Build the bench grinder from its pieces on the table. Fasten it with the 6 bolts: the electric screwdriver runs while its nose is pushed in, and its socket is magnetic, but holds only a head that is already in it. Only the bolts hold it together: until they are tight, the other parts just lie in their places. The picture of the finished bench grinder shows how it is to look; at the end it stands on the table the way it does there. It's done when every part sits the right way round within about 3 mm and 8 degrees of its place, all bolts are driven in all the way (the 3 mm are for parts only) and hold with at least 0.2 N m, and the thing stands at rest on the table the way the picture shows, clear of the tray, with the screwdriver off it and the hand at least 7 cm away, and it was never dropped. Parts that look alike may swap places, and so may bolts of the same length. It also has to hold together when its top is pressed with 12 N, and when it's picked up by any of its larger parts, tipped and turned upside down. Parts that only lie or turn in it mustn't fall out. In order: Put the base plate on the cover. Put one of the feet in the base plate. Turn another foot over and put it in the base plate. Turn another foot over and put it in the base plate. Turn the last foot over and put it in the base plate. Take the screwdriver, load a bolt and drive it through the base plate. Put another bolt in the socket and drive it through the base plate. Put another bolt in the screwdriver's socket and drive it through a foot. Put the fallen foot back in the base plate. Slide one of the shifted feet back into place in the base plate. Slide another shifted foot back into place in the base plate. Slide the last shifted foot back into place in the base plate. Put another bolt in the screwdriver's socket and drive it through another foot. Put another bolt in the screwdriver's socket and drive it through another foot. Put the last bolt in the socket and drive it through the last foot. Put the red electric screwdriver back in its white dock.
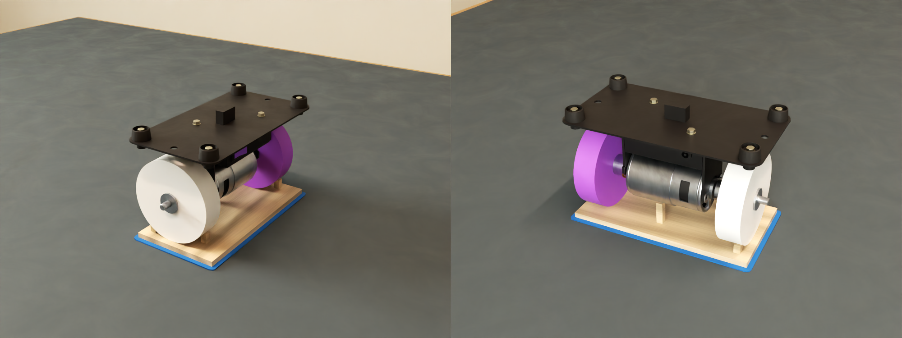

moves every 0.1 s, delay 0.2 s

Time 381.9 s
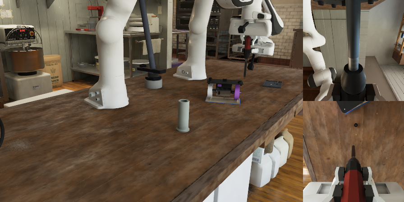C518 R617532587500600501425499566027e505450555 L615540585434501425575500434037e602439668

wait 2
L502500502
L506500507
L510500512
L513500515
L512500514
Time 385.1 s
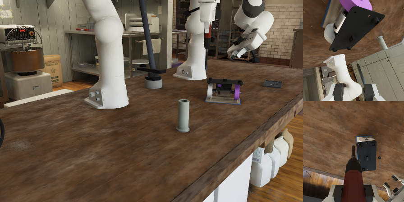C518 R557515548502600501536498593027e441432545 L596547569438566458527468409027e579433664

R465497477500514500500 L485510486509512474500
R469496479500512501500 L486513487510512474500
R476497483499508501500 L487517488510512475500
R485497489499505501500 L489521489510512476500
R492498495 L494525493509510480500
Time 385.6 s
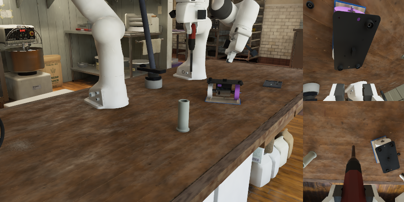C518 R539515535502600501562498578027e422437548 L587551561470594483492480402024e577434660

L498524497507507485500
L500521500504504490500
L500516501
L500510501
R500499500 L501504500500500500500
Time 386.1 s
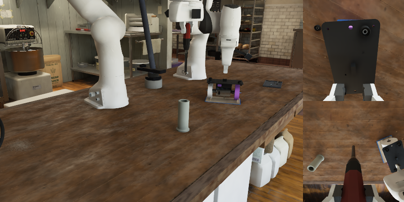C518 R535515533501600500565499576027e418439550 L584562558500600500472500404024e585439650

hold
hold
L500500500
hold
hold
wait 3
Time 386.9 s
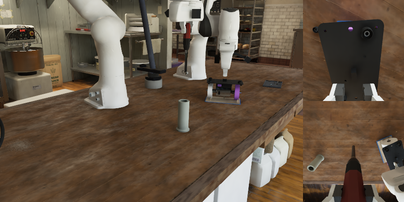C518 R535515533501600500565499576027e418439550 L584565558501600500472500404024e586440648

hold
hold
hold
hold
hold
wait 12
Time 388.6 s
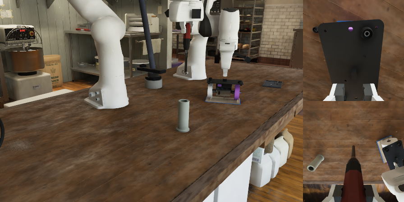C518 R535515533501600500565499576027e418439550 L584565558501600500472500404024e586440648

hold
hold
hold
hold
hold
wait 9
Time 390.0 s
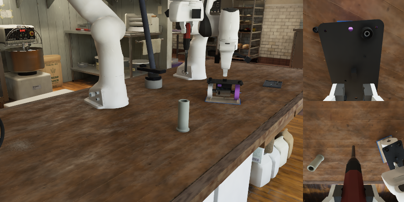C518 R535515533501600500565499576027e418439550 L584565558501600500472500404024e586440648

hold
hold
hold
hold
hold
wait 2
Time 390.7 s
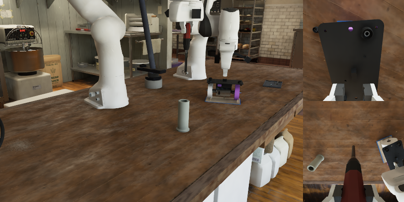C518 R535515533501600500565499576027e418439550 L584565558501600500472500404024e586440648

hold
L500501500
L500504500500498500500
L500508500500496500500
L500511500500495500500e501504492
L500512499500496500500
L500510500
L500507500
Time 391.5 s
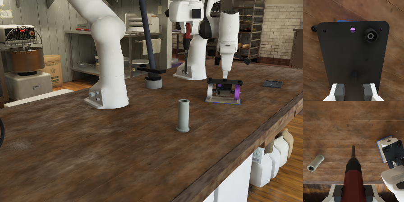C518 R535515533501600500565499576027e418439550 L584568558501600500477500403024e587441646

L500503500
hold
hold
L500500500500500500497
hold
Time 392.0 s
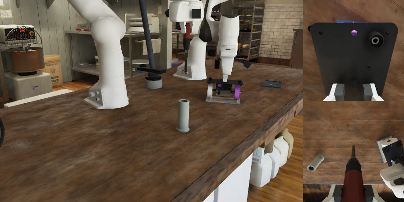C518 R535515532501600500565499576027e418439550 L584571558501600500478500402024e588442644

L500500500500500500497
hold
L500500500500500500497
hold
L500500500500500500497
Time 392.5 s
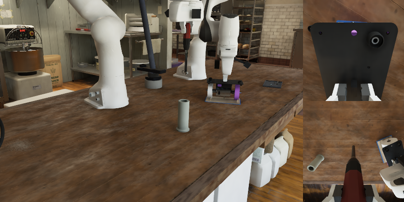C518 R535515533501600500565499576027e418439550 L584571558501600500478500402015e588442644

hold
L500500500500500500497
hold
L500500500500500500497
hold
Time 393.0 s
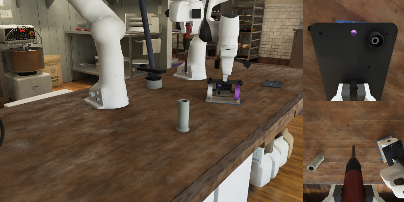C518 R535515533501600500565499576027e418439550 L584571558501600500478500402009e588442644

hold
hold
hold
hold
hold
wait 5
